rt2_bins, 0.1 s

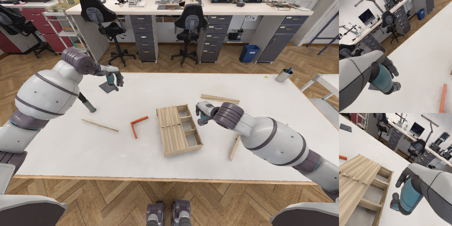R 540 -168 149, 7 7 -100, 99 12 8, 10, tips 24 37 133, 26 80 136, 9 54 93. L 706 329 245, 0 0 -100, -98 21 0, 21, tips 21 -37 153, 30 -78 155, 6 -79 155. Base. Camera 166 -1 714, 59 1 -81, 2 -100 0

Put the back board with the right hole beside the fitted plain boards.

0 128 128 128 128 128 128 235 128 128 128 128 128 128 128 128 128 128 128 128 128 128 128 209 128 128 128 128 128 128 128 128 128 128 127 128
